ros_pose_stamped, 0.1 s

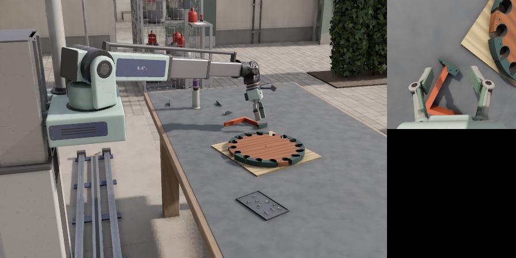R 797 373 51, 16 -34 -93, -58 -79 19, 72. Base. Camera 83 -1375 728, 21 91 -37, 97 -22 -1
pose: {position: {x: 0.7971, y: 0.3728, z: 0.0512}, orientation: {x: 0.937, y: -0.293, z: 0.130, w: 0.140}}
gripper: {position: 0.0725}
base: {forward: 0.0000, left: 0.0000, turn_left: 0.000}

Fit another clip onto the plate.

pose: {position: {x: 0.7920, y: 0.3682, z: 0.0522}, orientation: {x: 0.984, y: -0.131, z: 0.068, w: 0.104}}
gripper: {position: 0.0325}
base: {forward: 0.0000, left: 0.0002, turn_left: 0.000}
